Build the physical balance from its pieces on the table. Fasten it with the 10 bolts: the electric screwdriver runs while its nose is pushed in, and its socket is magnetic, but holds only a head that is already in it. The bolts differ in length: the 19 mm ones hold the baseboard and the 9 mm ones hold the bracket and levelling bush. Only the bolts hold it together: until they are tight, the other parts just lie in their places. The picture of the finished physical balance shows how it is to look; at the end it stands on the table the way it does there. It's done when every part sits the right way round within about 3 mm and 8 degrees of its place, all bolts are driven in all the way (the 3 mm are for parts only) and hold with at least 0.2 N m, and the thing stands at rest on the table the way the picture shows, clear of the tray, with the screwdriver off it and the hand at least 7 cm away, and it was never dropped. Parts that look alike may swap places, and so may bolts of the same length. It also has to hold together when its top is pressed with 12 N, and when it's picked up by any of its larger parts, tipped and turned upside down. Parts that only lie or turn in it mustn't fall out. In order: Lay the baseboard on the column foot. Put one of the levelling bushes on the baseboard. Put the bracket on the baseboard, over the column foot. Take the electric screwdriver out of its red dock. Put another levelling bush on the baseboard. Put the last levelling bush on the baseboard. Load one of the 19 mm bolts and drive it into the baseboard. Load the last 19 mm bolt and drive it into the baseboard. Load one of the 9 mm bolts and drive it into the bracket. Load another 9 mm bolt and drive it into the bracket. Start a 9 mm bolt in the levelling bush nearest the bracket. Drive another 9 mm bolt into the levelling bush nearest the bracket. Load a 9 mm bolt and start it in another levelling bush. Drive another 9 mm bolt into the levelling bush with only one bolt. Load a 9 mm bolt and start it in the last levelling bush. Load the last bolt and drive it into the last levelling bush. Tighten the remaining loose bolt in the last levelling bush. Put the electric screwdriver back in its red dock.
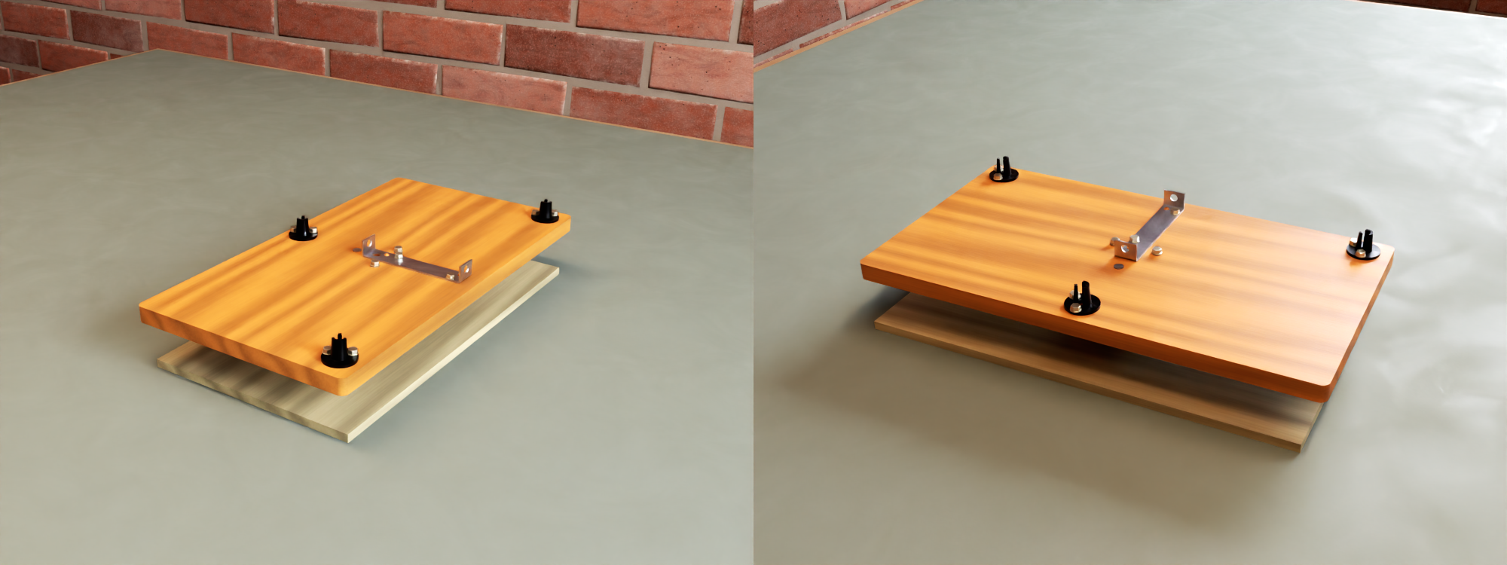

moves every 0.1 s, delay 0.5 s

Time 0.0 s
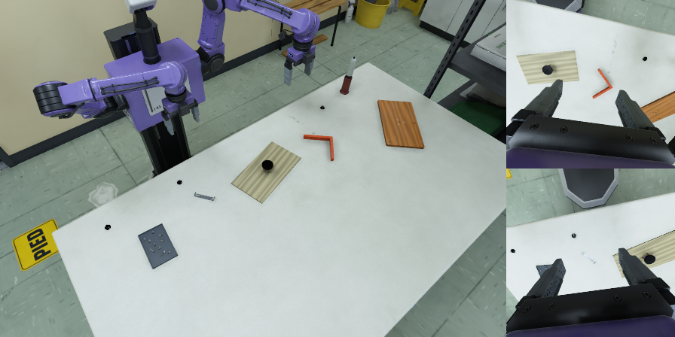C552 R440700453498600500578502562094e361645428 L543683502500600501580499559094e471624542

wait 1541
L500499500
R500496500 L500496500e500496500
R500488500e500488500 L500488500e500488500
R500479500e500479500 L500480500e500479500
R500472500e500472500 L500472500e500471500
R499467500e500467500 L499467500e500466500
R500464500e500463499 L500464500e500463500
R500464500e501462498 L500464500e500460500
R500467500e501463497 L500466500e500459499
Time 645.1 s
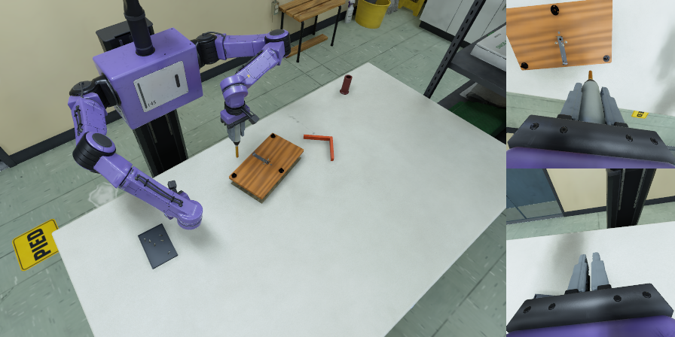C552 R417746408436552556566499576010e388668399 L491711457499600498420498440032e526662528

R500502479503449484500e454516487 L504511503
R501503481505449485500
R501502483507449486500e441529492
R502502485509449488500
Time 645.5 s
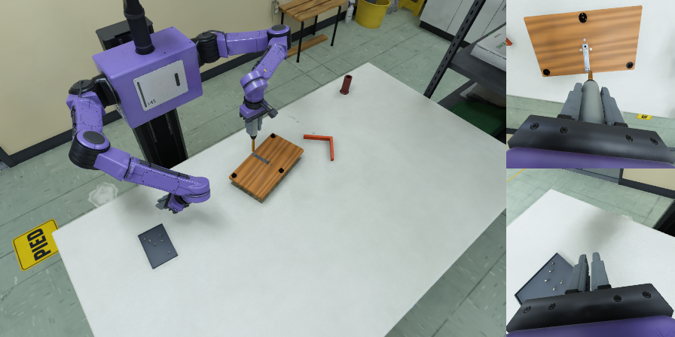C552 R415748397428569500499499600010e383666397 L507716468499600498420498440032e529668547

R502502487511450490500
R502502488512450492500e439521508
R501503490514450494500
R500503491515449496500
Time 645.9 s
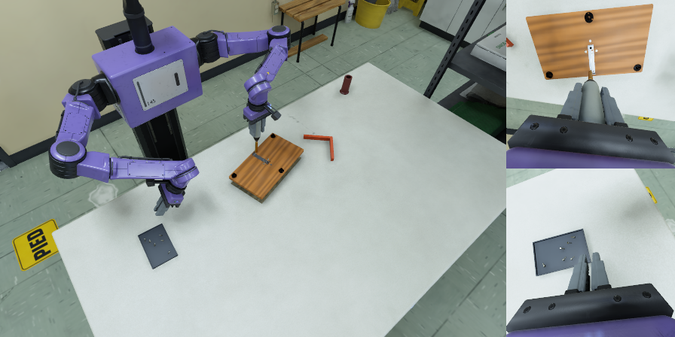C552 R417749391450581468446500584010e370671393 L508719469499600499420499440032e529669548

R500503493515449498500
R500504495515449501500e470503511
R499504496515449503500
R498504497515449506500
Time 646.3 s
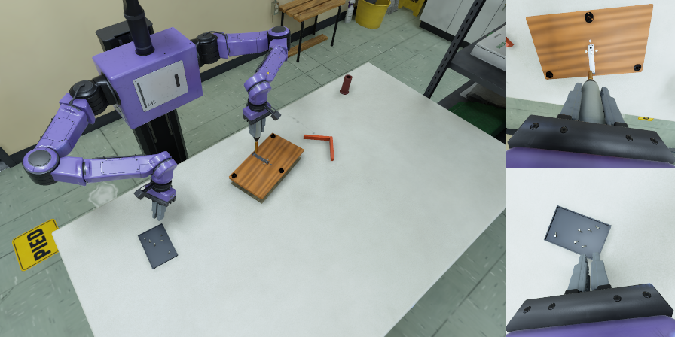C552 R419750387485591460406500535010e348680394 L508719469500600499420499440032e529669548

R497503497514449508500
R496504497512451509500
R495511493508461508500e509506497
R493519488505474505500
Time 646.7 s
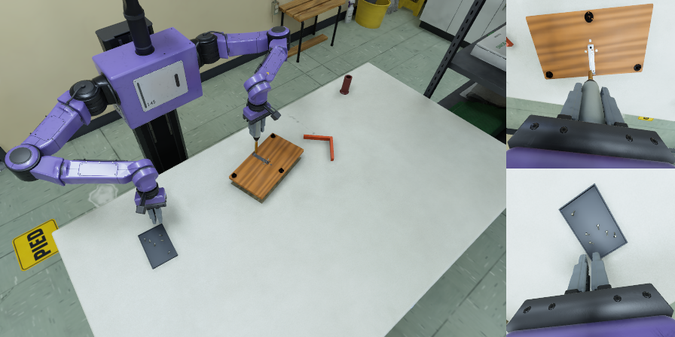C552 R419751385507597476404500472010e333682398 L508719469500600499420499440032e529669548

R494524489503487503500
R496523493
R499515498
hold
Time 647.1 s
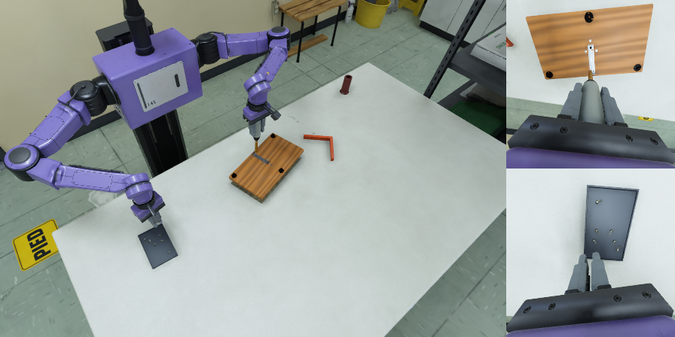C552 R416753384504600499443501418010e333682398 L508719469500600499420499440032e529669548

R500501500
hold
hold
hold
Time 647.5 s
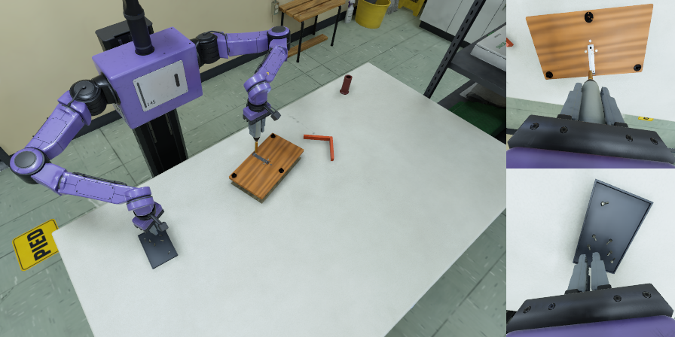C552 R415761382501600502452502412010e335685398 L508719469500600499420499440032e529669548

hold
L500499500
hold
hold
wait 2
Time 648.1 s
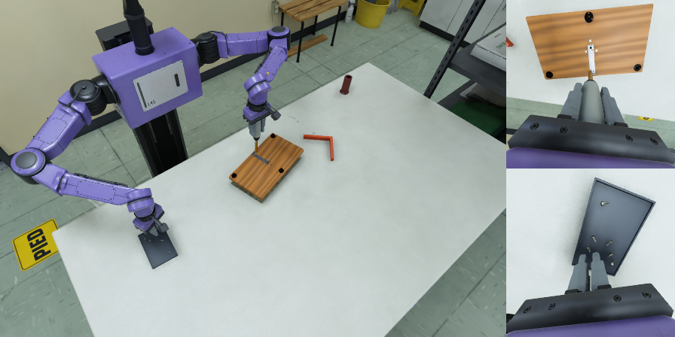C552 R415762382501600502452502412010e335685398 L508719469500600499420499440032e529669548

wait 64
R500502500500498500500 L500500500
R499507500499493500500 L499501500
R499511500499490500500 L499503500
R499513500500491500500 L499503499
R499511500500494500500 L500503499
R499509499
R499506499 L500501500
R500503500
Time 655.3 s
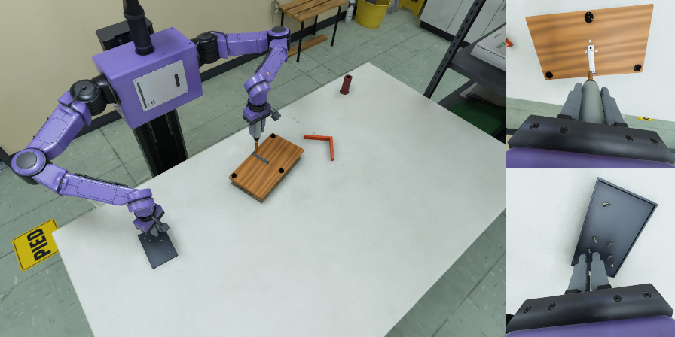C552 R415763381501600501456502410010e335686398 L508719469500600499420499440032e529669548

hold
hold
hold
hold
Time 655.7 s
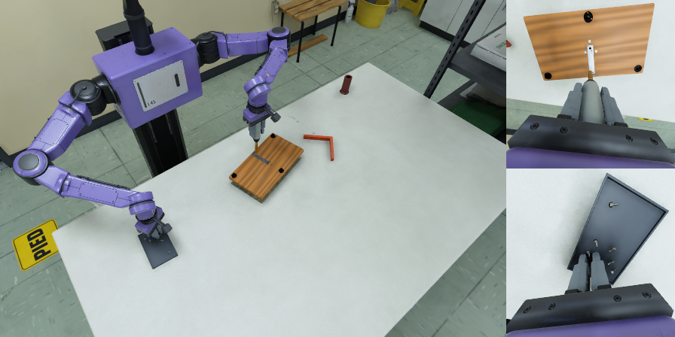C552 R414767381501600501463501407010e336687398 L508721468500600499420499440032e529670547

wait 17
R500500500500500500497
L500500500
R500500500500500500497 L500501500
L500502500
L500502500
L499502500
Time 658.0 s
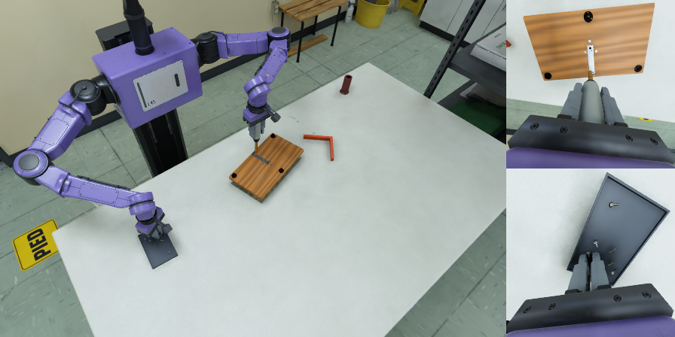C552 R414767381501600501463501407008e336687398 L508721468500600499420499440032e529670547

hold
R499500500500500500509
hold
hold
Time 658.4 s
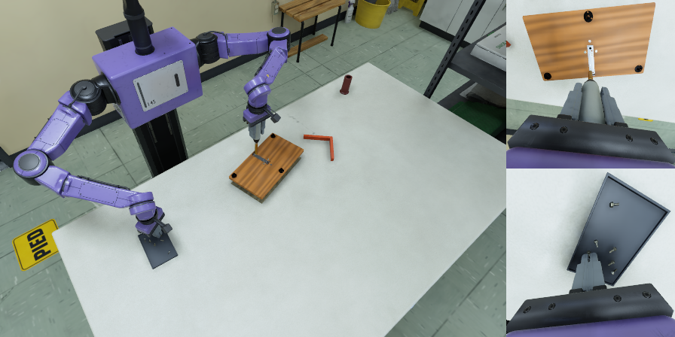C552 R414767381501600501463501407002e336687398 L508722468499600499420499440032e529670547

R500500500
hold
hold
hold
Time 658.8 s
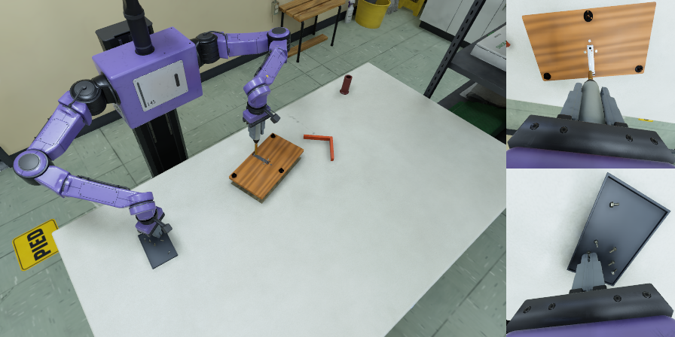C552 R414767381501600501463501407002e336687398 L508722468500600499420499440032e529670547

hold
hold
R500500500500500500509
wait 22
R500498500 L500501500
R500490501 L500503500
R501482502500504499500 L500505500
R504481505498516496500e491496503 L500505500
R506486507495531492500 L500504500
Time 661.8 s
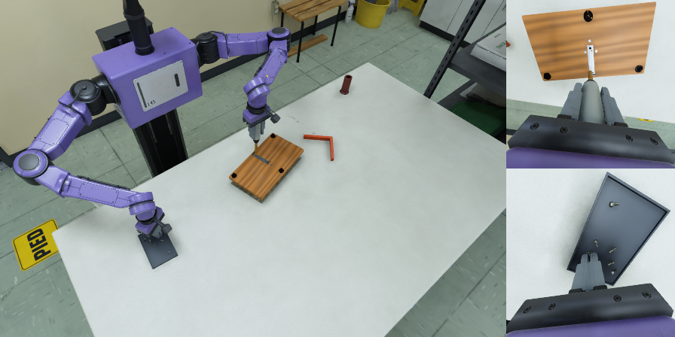C552 R414767381501600501463501407003e336687398 L508722468500600499420499440032e529670547

R507491509492542490500
R506494509490548490500
R506495510489550491500e497501501
R505495509487551493500
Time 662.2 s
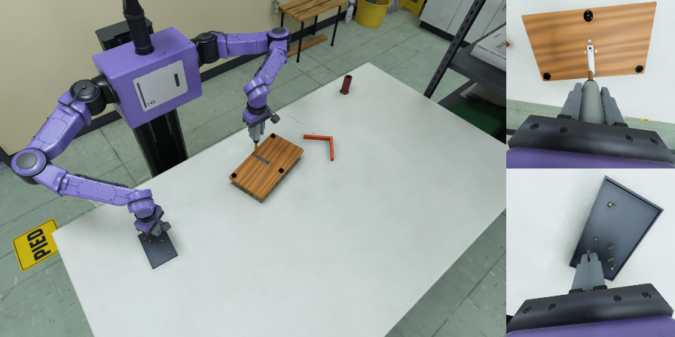C552 R415762382503600500457501410003e334685398 L508722468500600499420499440032e529670547

R504495510486551495500
R504493510485551497500
R502494511484552500500e540504488
R501493511484552503500
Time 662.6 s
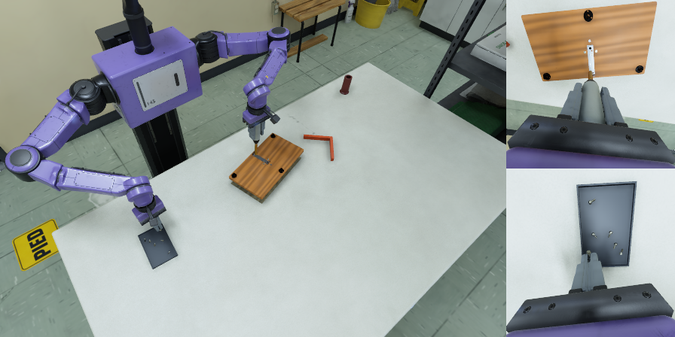C552 R417760384511599487420501440003e331684400 L508723468500600499420499440032e529670547

R500494513485552506500 L501501500
R500494514486551508500 L501499500
R500494516488551510500
R499494517490552512500e565474500
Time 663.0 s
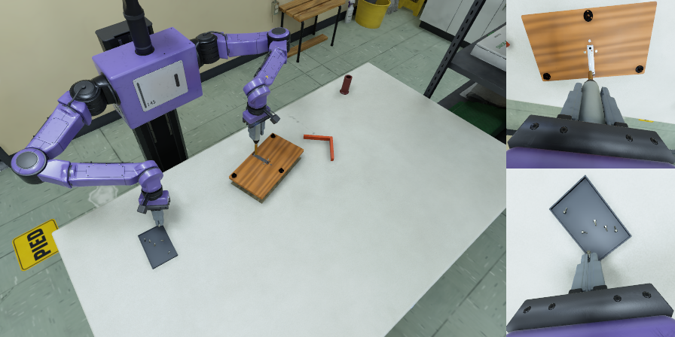C552 R419757387498593463400501508003e339685397 L508723468500600499420499440032e529671547

R499493519492552514500 L500500500
R499492521494552515500e555475510
R501490523496552515500
R503492525498552515500e539485513
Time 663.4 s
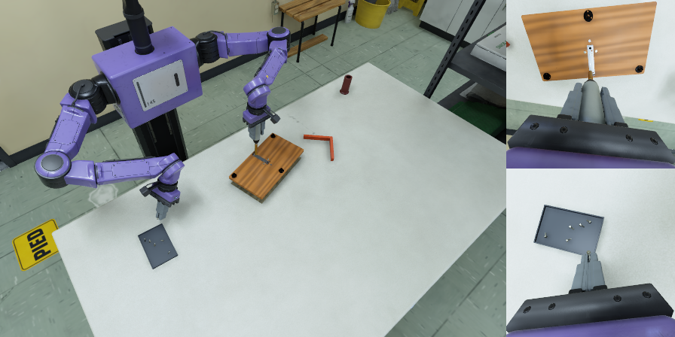C552 R418755391464584459425500566003e361682393 L508722468500600499420499440032e529670547

R504493525501552515500
R507492525503552515500e520497508
R509491525506552514500 Le500502500
R510492525508552513500
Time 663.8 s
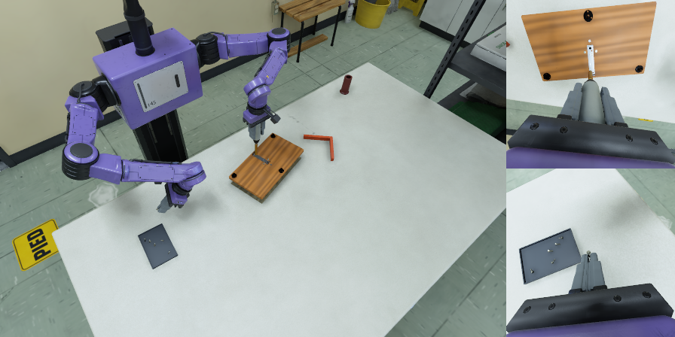C552 R416753399431571487481499598003e381672396 L508722468499600499420499440032e529670547

R512494524511552511500
R515491522512552509500
R518492521514553507500e462509487
R519492519515553505500 Le500500501
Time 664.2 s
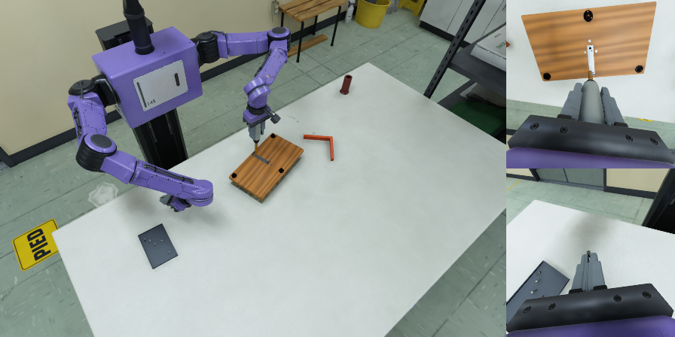C552 R417750408425559529537500593003e389670399 L508722468499600499420499440032e529670547

R520492517516553503500
R522491514516552500500e435507491
R523492512516552498500
R524492508515552495500
